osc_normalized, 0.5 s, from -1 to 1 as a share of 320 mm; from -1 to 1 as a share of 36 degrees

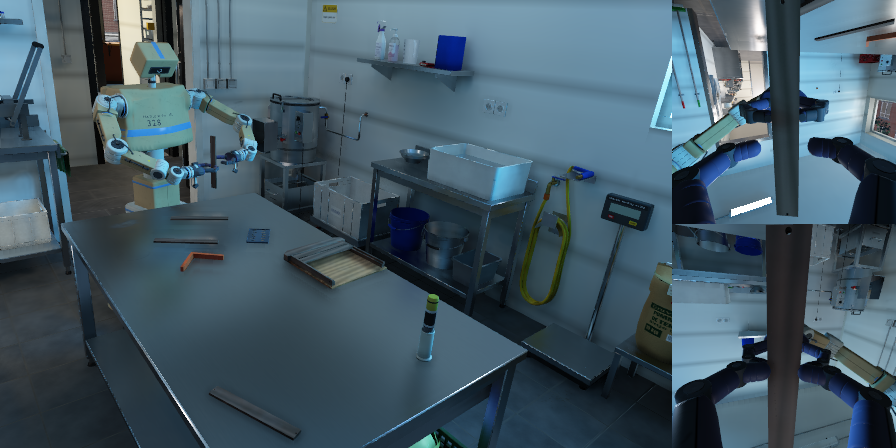R 454 7 208, 4 100 2, -100 4 0, 25, tips 0 -21 130, 0 21 129. L 452 26 227, -1 -100 -2, 100 -1 -1, 44, tips 0 31 130, 0 -30 131. Base. Camera 2246 -1689 894, -49 79 -37, 83 55 7

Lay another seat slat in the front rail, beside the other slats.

[-0.002, 0.001, -0.001, 0.000, 0.000, 0.000, 0.83, 0.000, 0.003, -0.003, 0.000, 0.000, 0.000, 0.001, -0.006, 0.000, 0.000, 0.000, 0.000, 0.30, 0.000, 0.000, 0.000, 0.000, 0.000, 0.000, 0.000, 0.000, 0.000]
